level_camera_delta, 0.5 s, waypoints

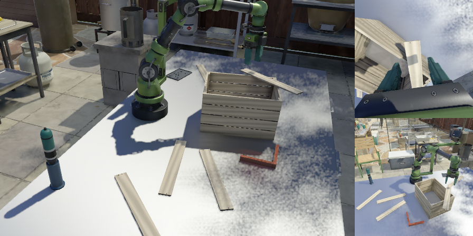R 355 499 1355, 1 100 -4, 76 2 65, 63. Camera 745, 2 51 86, 100 -3 0

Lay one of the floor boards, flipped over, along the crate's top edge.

R499515500501509500500
